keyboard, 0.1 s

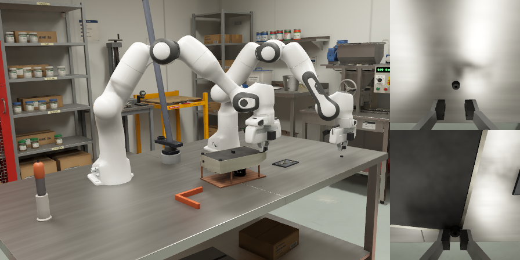R 287 407 1626, 1 100 0, 76 0 65, 13. L 737 486 1910, 0 100 0, 75 0 66, 28. Camera 1297, -1 19 98, 100 3 0

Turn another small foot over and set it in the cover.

R> z15
